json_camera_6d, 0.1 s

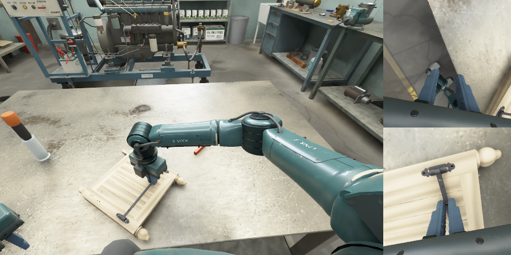R -135 181 606, 0 76 65, 86 33 -38, 7. L -402 283 395, 1 76 65, 50 -57 66, 30. Base. Head -20 41. Camera 579, 0 -75 -66
{"right": {"position": [-0.135, 0.181, 0.606], "rotation": [0.503, -0.564, 0.655, 0.864, 0.331, -0.379], "gripper": 0.007}, "left": {"position": [-0.402, 0.283, 0.395], "rotation": [-0.865, -0.320, 0.386, 0.501, -0.565, 0.655], "gripper": 0.030}, "base": [0.000, 0.000, 0.000], "head": [-0.350, 0.716]}

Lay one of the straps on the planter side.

{"right": {"position": [-0.135, 0.183, 0.608], "rotation": [0.503, -0.564, 0.654, 0.864, 0.331, -0.379], "gripper": 0.000}, "left": {"position": [-0.402, 0.283, 0.395], "rotation": [-0.865, -0.320, 0.386, 0.501, -0.565, 0.656], "gripper": 0.030}, "base": [0.000, 0.000, 0.000], "head": [-0.349, 0.716]}
